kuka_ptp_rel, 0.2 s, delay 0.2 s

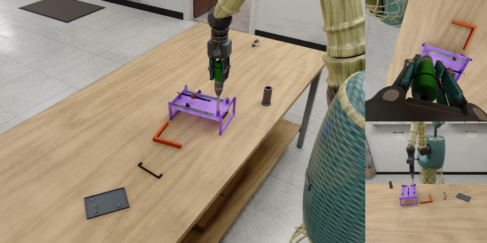R joints 164 9 -37 126 2 -37 -111, 468 -532 280, -3 -1 -100, 94 -33 -2, 35. Torso joints 609. Base. Camera 414 646 946, 14 -78 -61, -99 -15 -3

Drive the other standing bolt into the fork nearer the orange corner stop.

PTP_REL {A1 -0.35, A2 0.24, A3 0.14, A4 -0.01, A5 0.01, A6 0.40, A7 0.08}
GRIP(25.3)
